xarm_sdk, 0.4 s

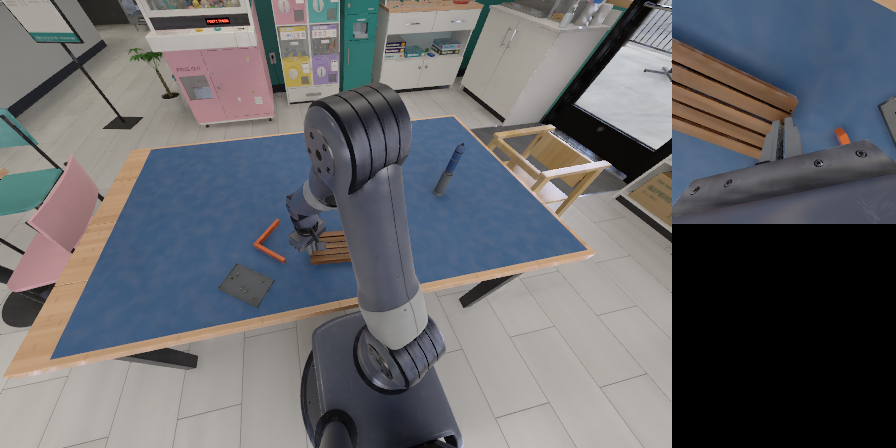R 402 143 39, -1 0 -100, -59 81 0, 6. Base. Camera 13 139 687, 59 -12 -80, -20 -98 0
arm.set_servo_cartesian([401.6, 142.9, 39.4, 179.7, -0.4, -143.7])
arm.set_gripper_position(47)
base.move(0.0, 0.0, 0.0)

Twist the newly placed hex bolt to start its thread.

arm.set_servo_cartesian([401.8, 142.5, 39.9, 179.9, -0.2, -143.5])
arm.set_gripper_position(27)
base.move(0.0, -0.2, 0.0)
